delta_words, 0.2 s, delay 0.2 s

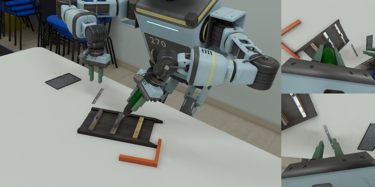R -148 599 1136, 0 100 1, -95 0 31, 30. L 17 558 888, -48 87 9, -44 -33 83, 31. Base. Camera 1461, 4 50 87, 100 -8 0

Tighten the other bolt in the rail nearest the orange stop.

R left 1 down 1 near 1 tipaway 0 L left 2 down 7 away 1 tipright 1 close 31
